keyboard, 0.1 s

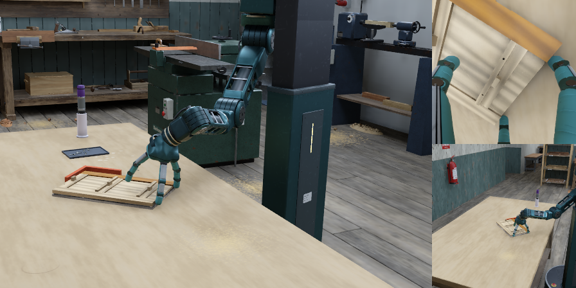R -162 562 1607, -21 98 6, 94 22 -27, 148, tips 0 -85 152, 73 42 153, -73 42 153. Base. Camera 593, 1 26 97, 100 -3 0

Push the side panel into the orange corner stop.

> d1 r9
